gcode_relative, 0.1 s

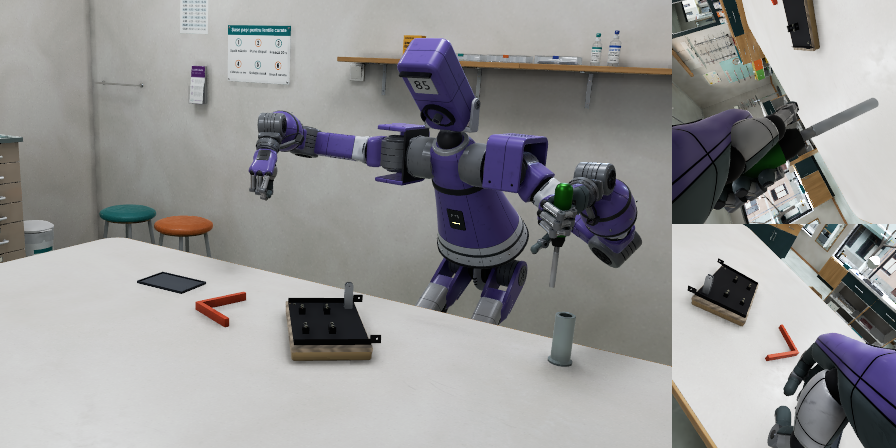R 499 -330 964, 0 1 -100, 87 49 1, 6, tips 18 32 106, 18 62 108, 7 43 74, -10 40 66. L 538 504 1029, 74 59 -34, -59 80 10, 0, tips 65 -95 79, 21 -31 71, 5 -28 60, -10 -25 54. Base. Camera 1763 924 1324, -76 -61 -23, -63 77 4

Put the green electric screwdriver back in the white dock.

T1 G91 G1 X0.0 Y0.0 Z0.0 A0.0 B0.0 C0.0 S5.8
T2 G91 G1 X-3.7 Y7.5 Z-11.1 A0.2 B0.1 C0.5 S0.0
